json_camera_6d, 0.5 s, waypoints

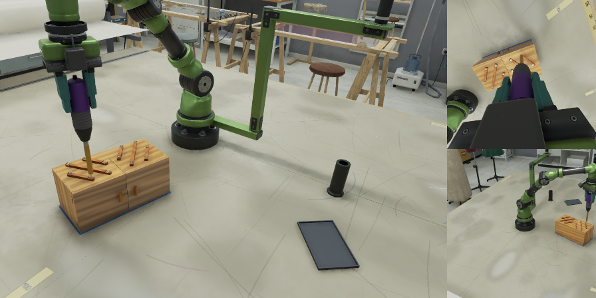R -287 -92 672, -5 87 49, -83 24 -50, 37. Camera 1348, 6 -86 -51
{"arm": {"position": [-0.287, -0.092, 0.672], "rotation": [0.554, 0.433, -0.711, -0.831, 0.237, -0.503], "gripper": 0.037}}

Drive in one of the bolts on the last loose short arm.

{"arm": {"position": [-0.284, -0.092, 0.667], "rotation": [0.554, 0.432, -0.712, -0.831, 0.236, -0.503], "gripper": 0.027}}
